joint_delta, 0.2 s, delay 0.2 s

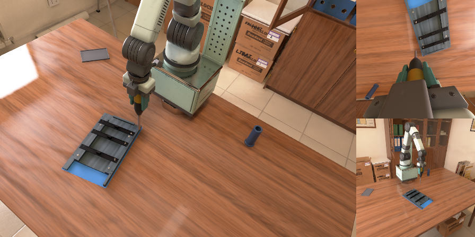R joints -6 11 1 132 0 36 2, 327 12 1028, 0 0 -100, 9 -100 0, 37. Camera 781 397 1703, -56 -28 -78, -57 81 12

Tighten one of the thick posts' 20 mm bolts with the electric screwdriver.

R543591465498520409522463
